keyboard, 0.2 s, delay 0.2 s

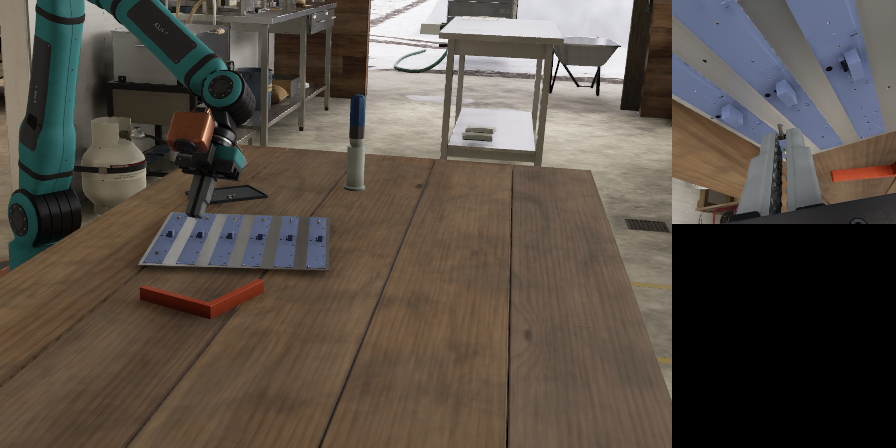R -233 443 1543, -20 81 -56, 95 3 -30, 6. Base. Camera 502, 1 29 96, 100 -3 0

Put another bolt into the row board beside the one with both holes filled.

> d2 f5 s26 k3 q3 x6
